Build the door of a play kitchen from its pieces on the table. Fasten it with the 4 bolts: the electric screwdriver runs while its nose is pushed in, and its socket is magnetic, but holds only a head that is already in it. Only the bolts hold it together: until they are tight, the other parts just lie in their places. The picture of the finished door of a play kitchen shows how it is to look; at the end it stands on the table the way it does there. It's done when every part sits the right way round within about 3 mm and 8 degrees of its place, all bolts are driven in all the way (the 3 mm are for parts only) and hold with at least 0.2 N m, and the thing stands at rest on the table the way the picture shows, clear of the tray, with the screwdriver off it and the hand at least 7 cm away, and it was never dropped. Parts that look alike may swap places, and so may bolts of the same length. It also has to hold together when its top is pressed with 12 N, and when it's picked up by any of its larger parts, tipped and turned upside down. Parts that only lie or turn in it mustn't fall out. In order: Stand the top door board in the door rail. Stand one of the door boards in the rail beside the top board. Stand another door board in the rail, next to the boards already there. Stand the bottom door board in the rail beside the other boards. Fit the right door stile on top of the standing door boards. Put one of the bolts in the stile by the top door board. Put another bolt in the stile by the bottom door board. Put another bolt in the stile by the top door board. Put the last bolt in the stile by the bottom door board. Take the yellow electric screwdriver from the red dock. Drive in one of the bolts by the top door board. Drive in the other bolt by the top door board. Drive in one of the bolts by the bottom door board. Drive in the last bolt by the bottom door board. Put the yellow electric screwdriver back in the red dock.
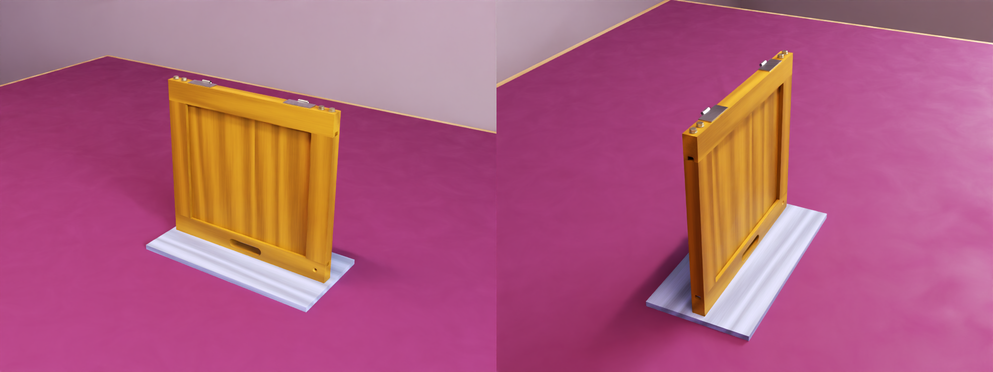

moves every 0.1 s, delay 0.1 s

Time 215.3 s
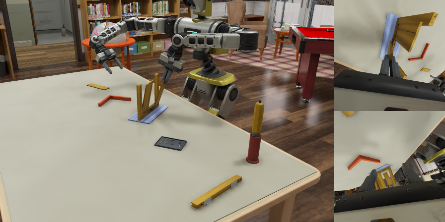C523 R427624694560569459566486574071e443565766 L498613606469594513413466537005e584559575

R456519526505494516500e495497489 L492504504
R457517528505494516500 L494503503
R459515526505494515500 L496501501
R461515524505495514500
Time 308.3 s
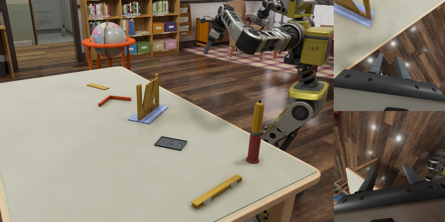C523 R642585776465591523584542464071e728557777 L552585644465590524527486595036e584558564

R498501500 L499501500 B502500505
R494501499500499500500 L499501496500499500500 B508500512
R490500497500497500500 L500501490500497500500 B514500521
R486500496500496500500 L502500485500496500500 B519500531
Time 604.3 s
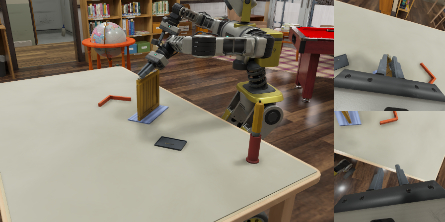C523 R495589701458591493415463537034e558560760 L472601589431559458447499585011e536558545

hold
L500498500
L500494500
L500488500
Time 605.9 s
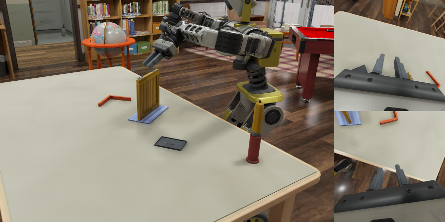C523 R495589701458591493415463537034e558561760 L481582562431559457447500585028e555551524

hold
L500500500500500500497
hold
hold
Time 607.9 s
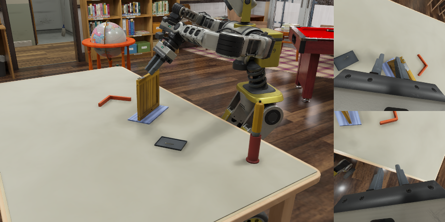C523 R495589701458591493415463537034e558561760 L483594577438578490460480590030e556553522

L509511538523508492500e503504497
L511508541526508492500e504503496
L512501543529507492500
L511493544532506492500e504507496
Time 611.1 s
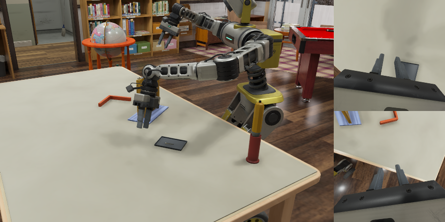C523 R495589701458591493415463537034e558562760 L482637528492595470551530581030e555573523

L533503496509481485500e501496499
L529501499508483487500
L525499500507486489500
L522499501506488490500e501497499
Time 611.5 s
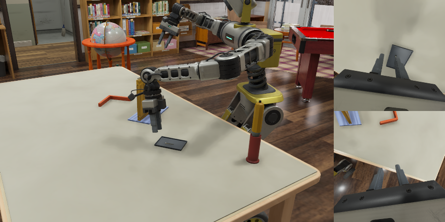C523 R495589701458591493415463537034e558561760 L495638527517597483532511594030e556572522

Re500502500 L517498502505490491500
L513497502504492493500e500497500
Re499503500 L510498502503494495500
L507497501502496497500
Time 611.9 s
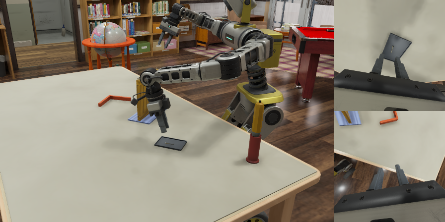C523 R495589701458590493415463537034e558561760 L501637528528596493520502598030e556571522

L504500501501498498500
L500499500501499499500
L500500500
hold
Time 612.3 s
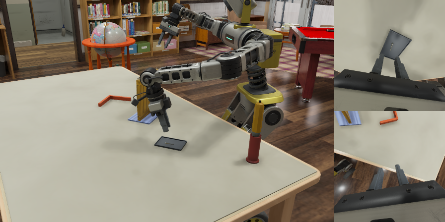C523 R495589701458591493415463537034e558561760 L502637528531595495518500598030e556572522

hold
hold
hold
hold
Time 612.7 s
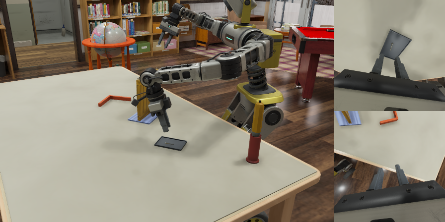C523 R495589701458591493415463537034e558561760 L502637528531595495518500598030e556572522

hold
hold
hold
hold
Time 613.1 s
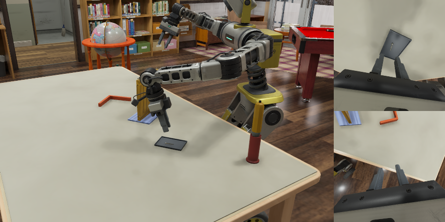C523 R495589701458591493415463537034e558561760 L502637528531595495518500598030e556572522

hold
hold
hold
hold
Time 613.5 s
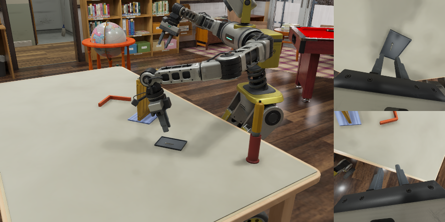C523 R495589701458591493415463537034e558561760 L502637528531595495518500598030e556572522

hold
hold
hold
hold
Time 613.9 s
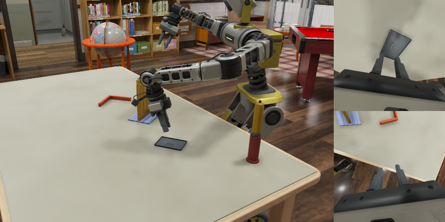C523 R495589701458591493415463537034e558561760 L502637528531595495518500598030e556572522

hold
hold
hold
hold
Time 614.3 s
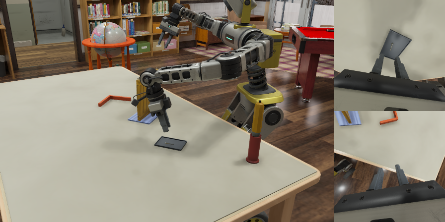C523 R495589701458591493415463537034e558561760 L502637528531595495518500598030e556572522

hold
hold
hold
hold
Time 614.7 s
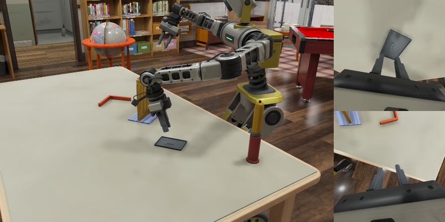C523 R495589701458591493415463537034e558561760 L502637528531595495518500598030e556572522

hold
hold
hold
hold
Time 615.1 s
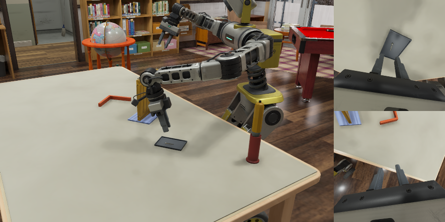C523 R495589701458591493415463537034e558561760 L502637528531595495518500598030e556572522

hold
hold
hold
hold
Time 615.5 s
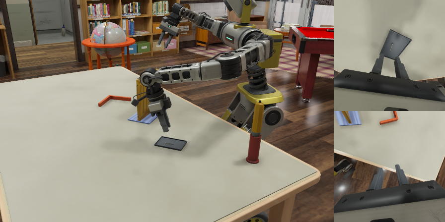C523 R495589701458591493415463537034e558561760 L502637528531595495518500598030e556572522

hold
hold
hold
hold
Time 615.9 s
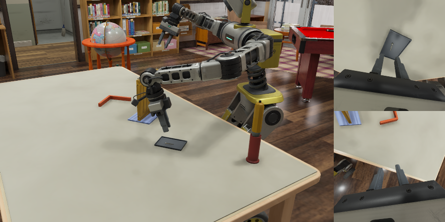C523 R495589701458591493415463537034e558561760 L502637528531595495518500598030e556572522

hold
hold
hold
hold
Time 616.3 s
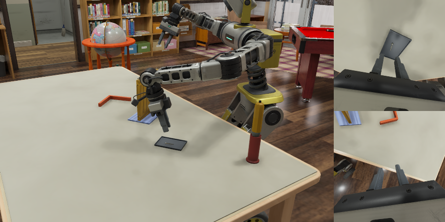C523 R495589701458591493415463537034e558561760 L502637528531595495518500598030e556572522

hold
hold
hold
hold
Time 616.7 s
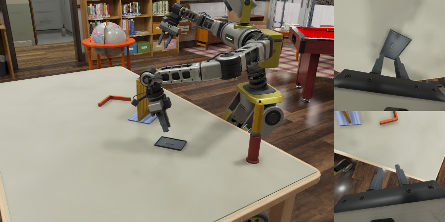C523 R495589701458591493415463537034e558561760 L502637528531595495518500598030e556572522

hold
hold
hold
hold
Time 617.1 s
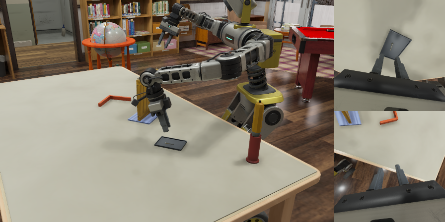C523 R495589701458591493415463537034e558561760 L502637528531595495518500598030e556572522

hold
L500502500500500500496
L500507501e499499501
L500512502500500500495
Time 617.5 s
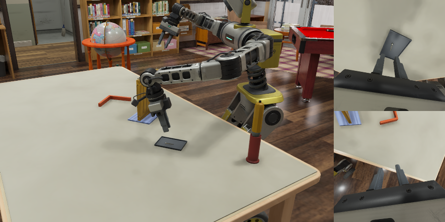C523 R495589701458591493415463537034e558561760 L503638529531595495518500598026e556572522

L499515502
L499518501500500500495
L499519501
L500518502499500500496
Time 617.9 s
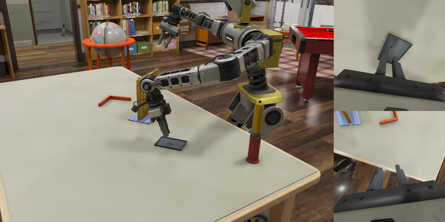C523 R495589701458591493415463537034e558561760 L502645529531595495518500598016e555575523

L500516503
L501513502
L501510500
L500507500
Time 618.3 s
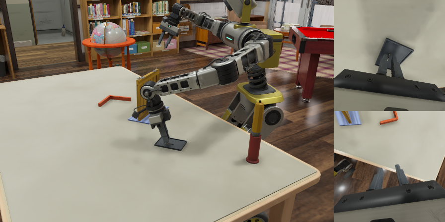C523 R495589701458591493415463537034e558561760 L502651530531595494518501598012e554577524

L499505500
L499503500
L500502500
L500502500
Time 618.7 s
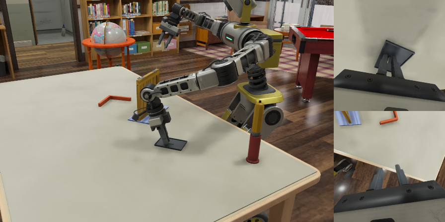C523 R495589701458591493415463537034e558561760 L502653530531595494518501598012e554578525

hold
hold
L500500501500500500488
hold
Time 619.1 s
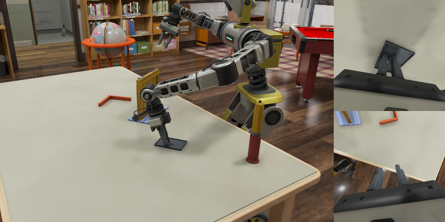C523 R495589701458591493415463537034e558561760 L502653530531595494518501598006e553578525

L500500500
hold
L500499500
L500491500
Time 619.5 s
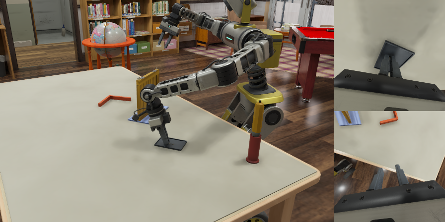C523 R495589701458591493415463537034e558561760 L502653530531595494518501598006e553578525

L499482501500499501500
L498474505500499502500
L498469510499499503500
L497465519499498505500e505482494
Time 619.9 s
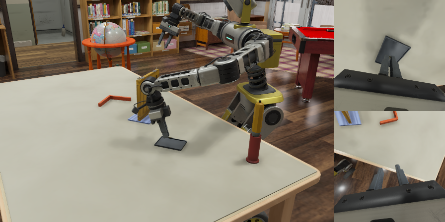C523 R495589701458591493415463537034e558561760 L501643532528596493517502599006e555574522

L497464527498497507500
L496464533498496508500
L495465537498496509500
L494464537498495510500
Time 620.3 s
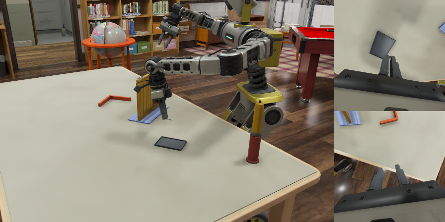C523 R495589701458591493415464537034e558560760 L500627546516598491511507599006e556567521

L494465537498495510500e495484504
Re499503500 L493465538498495511500
L492465541498496511500e489484510
L493467543499495511500
